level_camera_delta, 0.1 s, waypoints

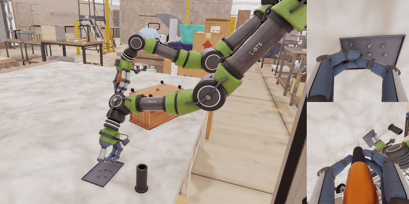R -147 310 960, -17 87 -46, 59 -28 -76, 19, tips 0 -19 145, 12 18 146, -12 17 146. L -149 539 734, 0 100 0, -52 0 -85, 0, tips 0 5 128, 12 -5 130, -12 -4 130. Base. Camera 565, 1 35 94, 100 -4 0

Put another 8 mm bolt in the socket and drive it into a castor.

R500499500500500500486t500520491i500482493m500483493 L496486507499484502501t500498499i500501499m500501499 B500500501
